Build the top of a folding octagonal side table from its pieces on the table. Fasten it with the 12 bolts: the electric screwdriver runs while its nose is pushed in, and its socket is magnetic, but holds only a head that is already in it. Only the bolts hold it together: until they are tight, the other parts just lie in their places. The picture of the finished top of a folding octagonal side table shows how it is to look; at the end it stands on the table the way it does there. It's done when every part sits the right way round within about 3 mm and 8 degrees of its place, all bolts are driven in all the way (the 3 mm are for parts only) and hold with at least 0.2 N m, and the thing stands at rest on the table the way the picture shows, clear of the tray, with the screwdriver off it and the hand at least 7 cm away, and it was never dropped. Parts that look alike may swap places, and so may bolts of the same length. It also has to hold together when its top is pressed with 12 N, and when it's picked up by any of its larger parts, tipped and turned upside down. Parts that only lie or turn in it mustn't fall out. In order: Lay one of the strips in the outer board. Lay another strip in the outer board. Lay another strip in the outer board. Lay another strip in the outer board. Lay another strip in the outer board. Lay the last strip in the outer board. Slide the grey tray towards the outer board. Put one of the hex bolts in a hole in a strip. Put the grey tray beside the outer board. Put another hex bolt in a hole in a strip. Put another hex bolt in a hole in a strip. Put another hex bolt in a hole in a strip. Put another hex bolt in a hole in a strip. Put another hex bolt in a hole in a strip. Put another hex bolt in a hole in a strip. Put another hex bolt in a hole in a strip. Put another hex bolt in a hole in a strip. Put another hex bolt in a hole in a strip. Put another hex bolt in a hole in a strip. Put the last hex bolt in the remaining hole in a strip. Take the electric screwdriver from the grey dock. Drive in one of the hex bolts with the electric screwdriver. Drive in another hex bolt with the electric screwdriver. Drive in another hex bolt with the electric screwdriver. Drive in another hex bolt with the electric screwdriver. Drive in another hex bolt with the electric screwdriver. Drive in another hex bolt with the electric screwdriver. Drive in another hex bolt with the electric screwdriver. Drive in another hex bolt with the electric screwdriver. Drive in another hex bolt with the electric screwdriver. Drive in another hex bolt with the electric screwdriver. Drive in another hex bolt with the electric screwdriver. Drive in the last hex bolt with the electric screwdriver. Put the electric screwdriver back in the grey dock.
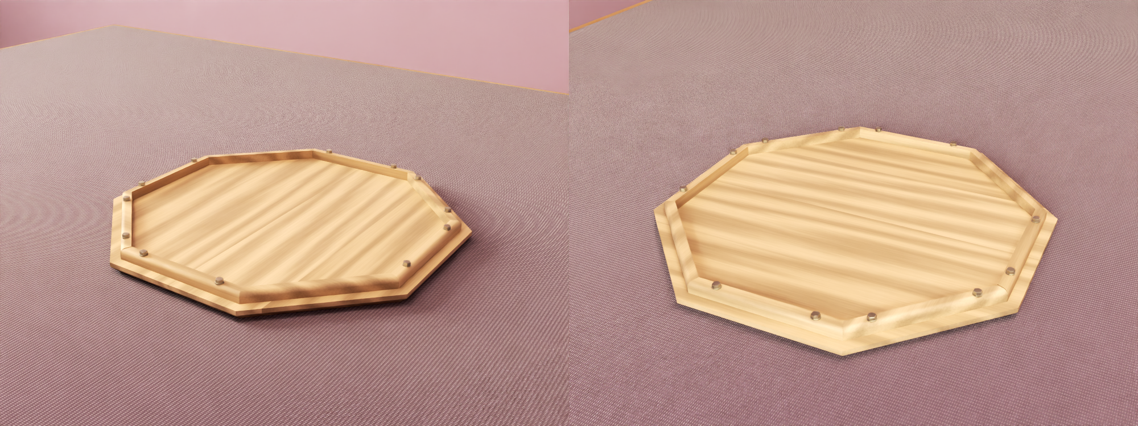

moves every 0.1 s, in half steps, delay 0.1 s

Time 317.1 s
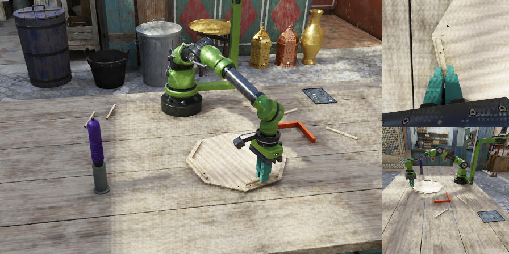C530 R555682499500600500456499590008e510604559

R502506500
R500506502
R498506502
R499506504
R499506504
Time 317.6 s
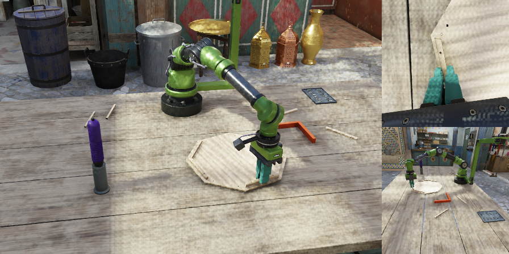C530 R555684499499600500456499590008e510605559

R498504502
R498504502
R500504500
hold
R500504500
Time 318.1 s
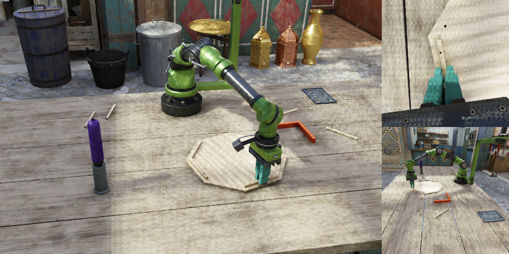C530 R555685500500600500456500590008e510604558

hold
R500504500
hold
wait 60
R500504502502500500514
hold
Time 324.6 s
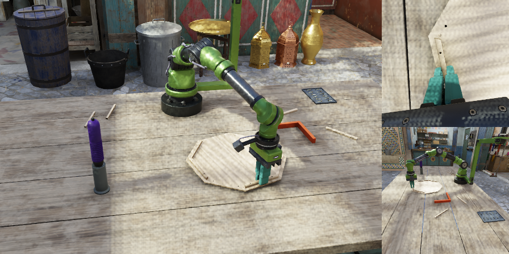C530 R555686500499600500456499590008e510605558

hold
hold
R500502500
hold
hold
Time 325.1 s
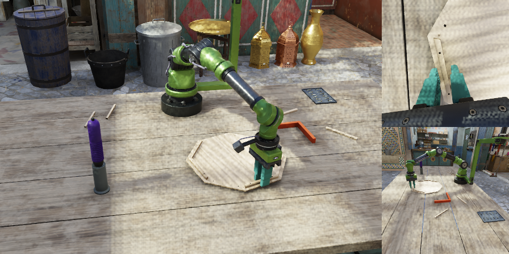C530 R555686500499600501456499590022e510605558

R500492500
R500478500
R507462507500504498500
R519454517500508498500
R538460534499514496500
R559468551499520494504
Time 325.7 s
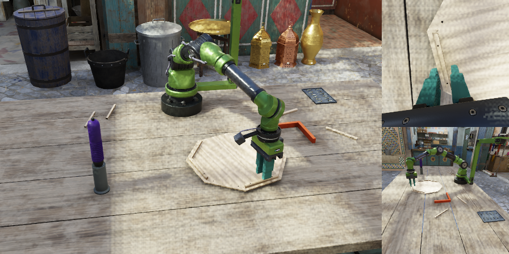C530 R557679502500600501458499591022e510601560

R571474563499526492500e510466523
R576476565498530490500
R578480566498532490500
R582482567498532490500
R580486568498530490500
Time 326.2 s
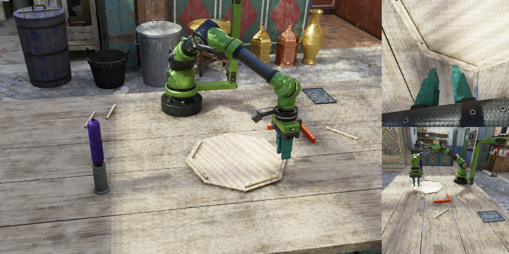C530 R575672518508600498482503598026e514592567

R578492568498530490500
R579496570498532490500
R579498572500532488500
R579498570500532488500
R578502566498532490500
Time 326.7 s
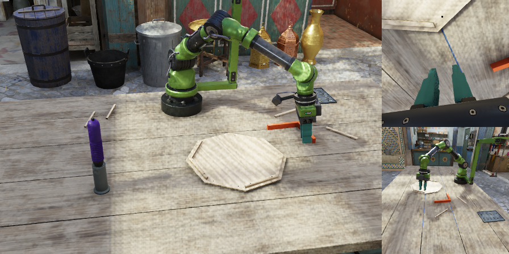C530 R597670537516599493512505599026e523587575

R578506564498532490500
R580508564498532490500
R582510565500532490500
R582510567498530488500
R580514566498530488500e553524538
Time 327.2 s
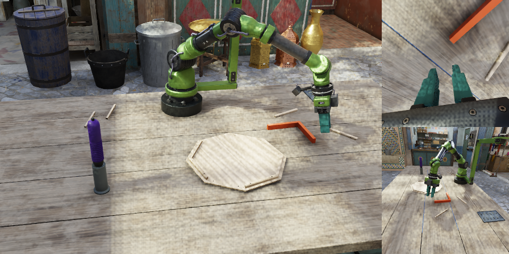C530 R619671555521597486541504591026e537588585

R578518566498530490500
R571520559499528492500
R559520551499524492500
R540524536499518494500
R524530522499510496500
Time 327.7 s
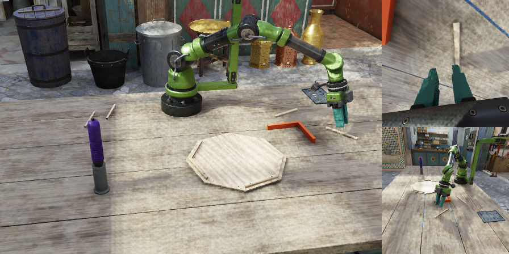C530 R638676571524595478564501577026e552596596

R512530512
R505524505500502498500
R500516502
hold
hold
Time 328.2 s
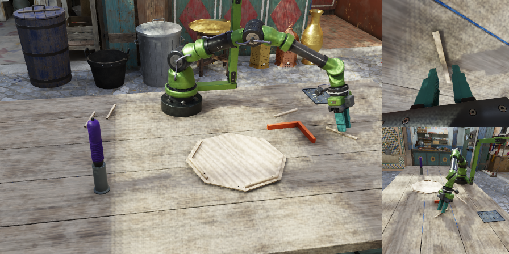C530 R642683575525594477568500573026e555601599

hold
hold
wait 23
R500506500
R500514500
R500518500
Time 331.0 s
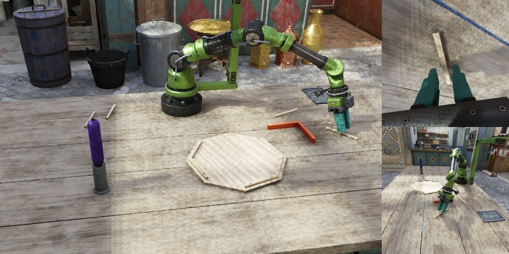C530 R642684575525594477568500574026e555601599

R500514500
R500510500
R500508500
hold
hold
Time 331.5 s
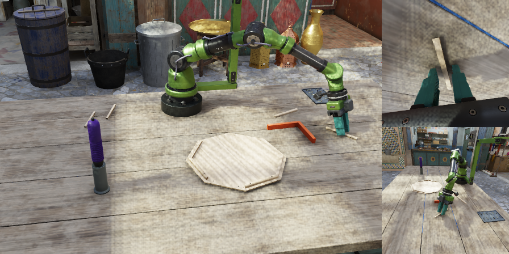C530 R642687575525594477568500574026e556602599

R500500498500500500474
hold
R502500500
hold
hold
hold
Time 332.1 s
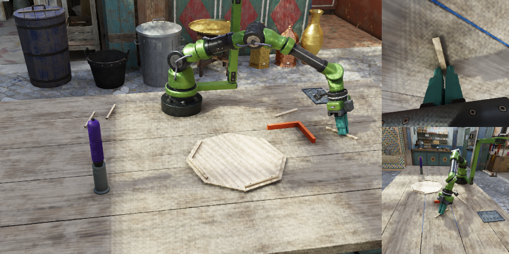C530 R642687575525594477568500574008e556603599

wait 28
R500498500
R500486500
R498472500
R494460503502506502500
R489454506505512505500
R484460511508518509500
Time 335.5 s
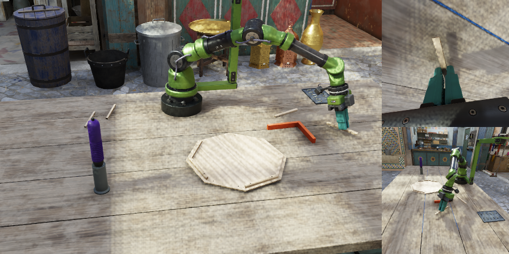C530 R641680575524594477570500572008e555600599

R478476514508524511500
R477488518508530513500e507506507
R475494520511532514500
R475498518513534516500e510518500
R477498518512534514500
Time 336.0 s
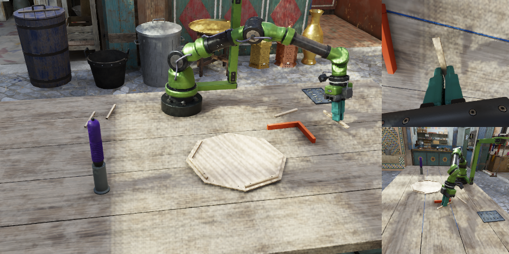C530 R635675579507598482585503552008e556599601

R474498516511534514500e509522494
R472498517511534514500
R472500515511534516500
R476498516511532516500
R476498516511532514500
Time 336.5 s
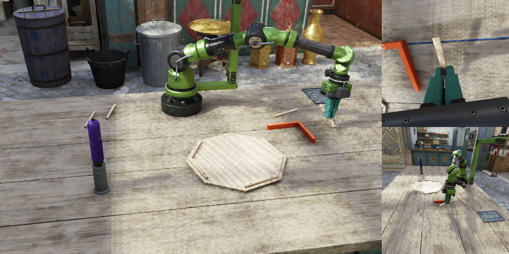C530 R628674584489599493597513523008e558604601

R476498514512534514500
R476498512512534514500
R475498510511534514500
R475498510511534514500
R475500510511534514500
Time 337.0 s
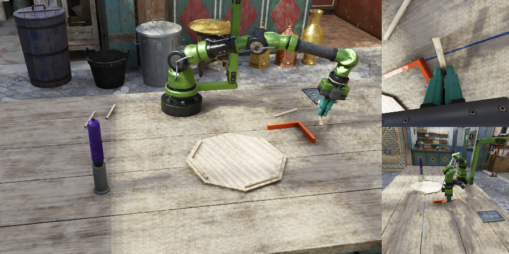C530 R621674588476597509597525494008e560609601

R477498510511532514500
R477498510512532514500
R479500508512534514500
R478500504511534516500
R478498504511534516500
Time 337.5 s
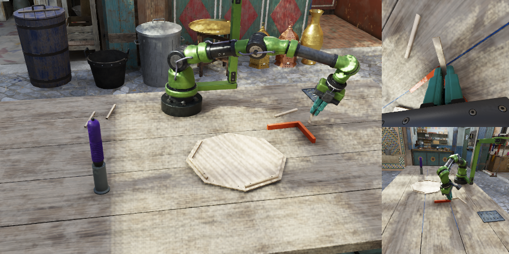C530 R615673590469591528586539468008e560612598

R478498504512534514500
R478498504512532514500
R480498501511532514500
R482498501511534514500
R482498499511534514500
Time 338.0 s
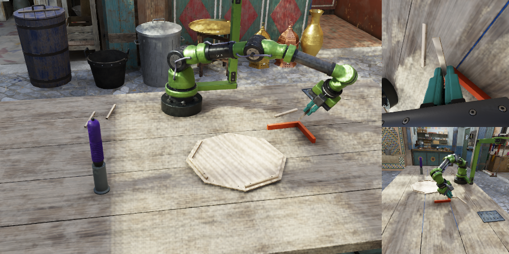C530 R610673591468582547566555448008e557612592

R482500499512534514500
R481500495512534514500
R481500495511532514500
R481500495511532514500
R483502493511534514500
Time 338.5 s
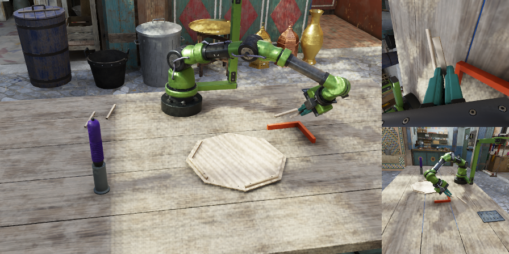C530 R605673590475572564539568438008e552610586

R484502490511534514500
R486502490511534514500
R486502488511534514500
R484502487511532514500
R484502487512532514500
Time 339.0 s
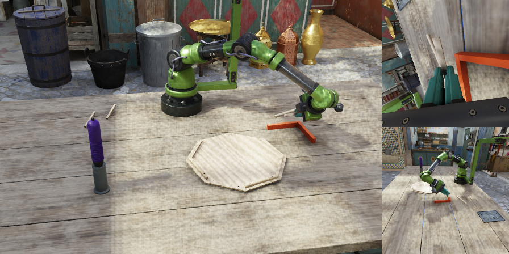C530 R601673587489563577508578438008e546607580

R486502486512534514500
R486502486510534513500
R487502484510530513500
R487506484508528513500
R489514486508522511500
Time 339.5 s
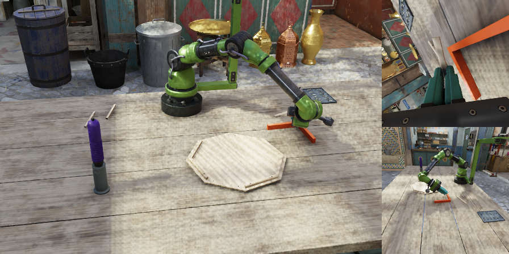C530 R597674583506554584481583448008e540604576

R492522489505516507500
R495526493503510504500
R499524496
R502520500
R502514502500500500500
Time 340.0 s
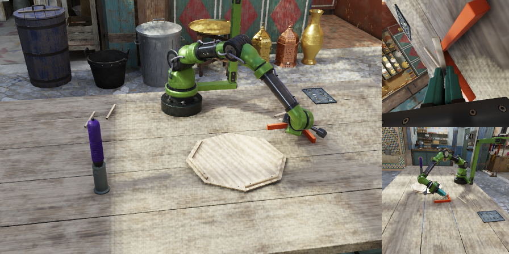C530 R596680581513551585471584454008e539605573

R500510500
R500508500500500500518
hold
R500502500
hold
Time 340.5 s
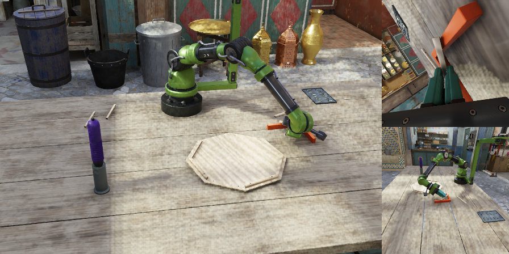C530 R596682581513551585471584454008e539607573

hold
hold
hold
R500500500496502501500
R502500500488502504500
R502500500483504505500
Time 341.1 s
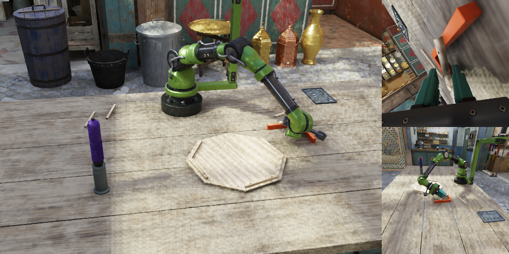C530 R596682581513552584471583453026e539606573

R500500500477504506500
R502500500471504507500
R502502498465506510500
R502502498465506510500
R502502498465506508500
